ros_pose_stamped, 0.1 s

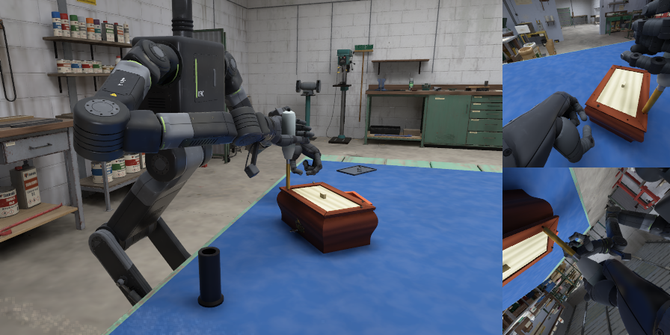R 418 -88 239, 85 52 -9, -53 83 -19, 0, tips 18 66 115, 21 78 126, 4 42 122, -12 59 120, -28 66 108. L 381 21 104, 0 -51 -86, -100 0 0, 1, tips 17 -35 106, 18 -59 107, 6 -43 74, -10 -40 66, -21 -39 60. Base. Camera 629 -1059 401, -35 91 -24, 93 36 -1
right_pose: {position: {x: 0.4176, y: -0.0879, z: 0.2385}, orientation: {x: -0.269, y: 0.686, z: 0.121, w: 0.665}}
right_gripper: {position: 0.0000}
right_thumb: {thumb_x: 0.0181, thumb_y: 0.0663, thumb_z: 0.1154}
right_index: {index_x: 0.0209, index_y: 0.0782, index_z: 0.1256}
right_middle: {middle_x: 0.0044, middle_y: 0.0424, middle_z: 0.1219}
right_ring: {ring_x: -0.0125, ring_y: 0.0594, ring_z: 0.1201}
right_little: {little_x: -0.0281, little_y: 0.0656, little_z: 0.1083}
left_pose: {position: {x: 0.3812, y: 0.0205, z: 0.1040}, orientation: {x: 0.682, y: -0.681, z: 0.188, w: 0.187}}
left_gripper: {position: 0.0014}
left_thumb: {thumb_x: 0.0174, thumb_y: -0.0347, thumb_z: 0.1062}
left_index: {index_x: 0.0183, index_y: -0.0591, index_z: 0.1074}
left_middle: {middle_x: 0.0062, middle_y: -0.0432, middle_z: 0.0741}
left_ring: {ring_x: -0.0100, ring_y: -0.0403, ring_z: 0.0660}
left_little: {little_x: -0.0209, little_y: -0.0390, little_z: 0.0598}
base: {forward: 0.0000, left: 0.0000, turn_left: 0.000}

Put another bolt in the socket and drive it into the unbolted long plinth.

right_pose: {position: {x: 0.4166, y: -0.0867, z: 0.2388}, orientation: {x: -0.269, y: 0.687, z: 0.121, w: 0.664}}
right_thumb: {thumb_x: 0.0194, thumb_y: 0.0846, thumb_z: 0.1032}
right_index: {index_x: 0.0206, index_y: 0.0740, index_z: 0.1256}
right_middle: {middle_x: 0.0058, middle_y: 0.0340, middle_z: 0.1174}
right_ring: {ring_x: -0.0123, ring_y: 0.0598, ring_z: 0.1199}
right_little: {little_x: -0.0282, little_y: 0.0651, little_z: 0.1090}
left_pose: {position: {x: 0.3814, y: 0.0203, z: 0.1040}, orientation: {x: 0.682, y: -0.682, z: 0.188, w: 0.187}}
left_gripper: {position: 0.0013}
left_thumb: {thumb_x: 0.0174, thumb_y: -0.0348, thumb_z: 0.1062}
left_index: {index_x: 0.0181, index_y: -0.0591, index_z: 0.1073}
left_middle: {middle_x: 0.0065, middle_y: -0.0432, middle_z: 0.0739}
left_ring: {ring_x: -0.0100, ring_y: -0.0402, ring_z: 0.0656}
left_little: {little_x: -0.0208, little_y: -0.0390, little_z: 0.0599}
base: {forward: 0.0000, left: -0.0001, turn_left: 0.000}
